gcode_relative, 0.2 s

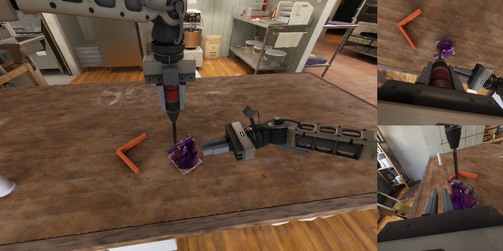R 412 -101 128, 1 98 -22, 100 -1 0, 12. L 471 -13 249, 1 0 -100, 0 -100 0, 37. Base. Camera 123 -11 470, 76 -10 -65, -13 -99 0

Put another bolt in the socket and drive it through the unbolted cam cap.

T2 G91 G1 X0.0 Y0.0 Z0.0 A0.0 B0.0 C0.0 S0.0
